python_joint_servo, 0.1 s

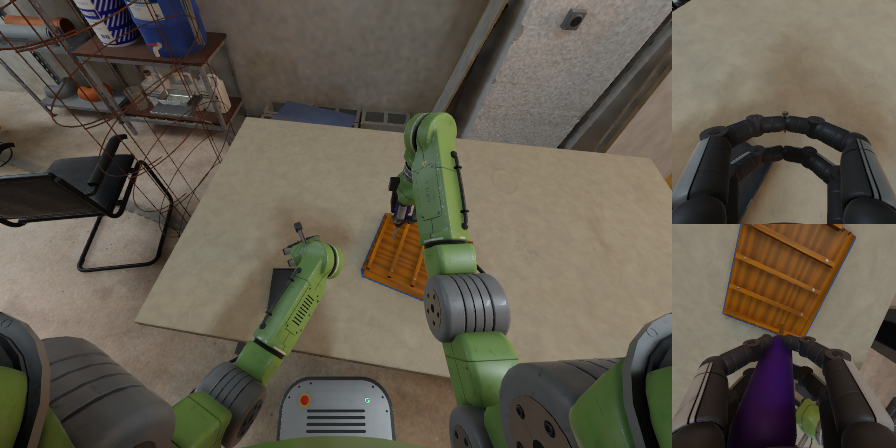R joints -3 -7 84 33 123 145 -55, 529 -172 1001, -1 2 -100, -100 0 1, 8, tips 19 -19 145, 18 5 145, -18 6 145, -18 -20 145. L joints -29 -19 40 72 120 88 -55, 524 109 831, 55 31 -78, 47 -88 -2, 0, tips 19 7 130, 18 -6 130, -18 -6 131, -18 5 131. Torso joints 760. Base. Head 0 56. Camera 105 -1 1594, 56 0 -83, 0 -100 0
right.servo_j([-0.049, -0.116, 1.471, 0.583, 2.145, 2.534, -0.956])
right.gripper.move(0.008)
right.move_thumb(0.019, -0.019, 0.145)
right.move_index(0.018, 0.005, 0.145)
right.move_middle(-0.018, 0.006, 0.145)
right.move_ring(-0.018, -0.020, 0.145)
left.servo_j([-0.502, -0.330, 0.703, 1.260, 2.100, 1.529, -0.962])
left.gripper.move(0.000)
left.move_thumb(0.019, 0.007, 0.130)
left.move_index(0.018, -0.006, 0.130)
left.move_middle(-0.018, -0.006, 0.131)
left.move_ring(-0.018, 0.005, 0.131)
torso.move(0.760)
base.move(0.000, 0.000, 0.000)
head.move(0.000, 0.977)

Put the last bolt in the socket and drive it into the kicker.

right.servo_j([-0.049, -0.118, 1.475, 0.582, 2.143, 2.537, -0.957])
right.gripper.move(0.000)
right.move_thumb(0.017, -0.003, 0.139)
right.move_index(0.024, -0.021, 0.128)
right.move_middle(-0.011, -0.016, 0.132)
right.move_ring(-0.011, 0.007, 0.132)
left.servo_j([-0.441, -0.322, 0.739, 1.254, 2.202, 1.577, -1.079])
left.move_thumb(0.019, 0.004, 0.129)
left.move_index(0.018, -0.002, 0.128)
left.move_middle(-0.018, 0.000, 0.128)
left.move_ring(-0.018, -0.001, 0.128)
